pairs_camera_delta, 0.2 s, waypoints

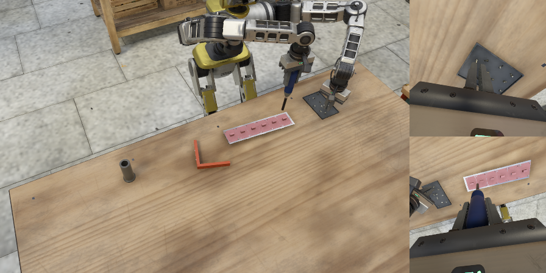R 324 -209 1227, -1 60 80, -94 28 -21, 32. L 545 -130 1447, -1 60 80, -72 -56 41, 6. Base. Camera 1876, 0 -60 -80

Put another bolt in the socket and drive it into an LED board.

R: position x=+0 y=-1 z=-1 grip=-32 | L: position x=+6 y=+3 z=+7 rotation rx=+0.2 ry=+0.0 rz=-0.3 grip=+2
